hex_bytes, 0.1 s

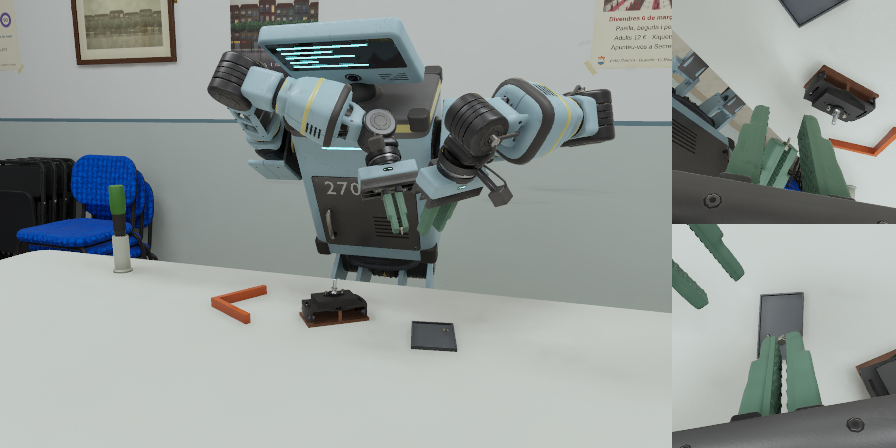R 118 204 979, 18 79 -58, -98 16 -8, 6. L 165 191 916, -19 83 52, -85 12 -51, 24. Base. Camera 397, 0 20 98, 100 0 0

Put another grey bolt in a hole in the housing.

81588277B76376E9CBF798037A57FE7E990A689C83800800800
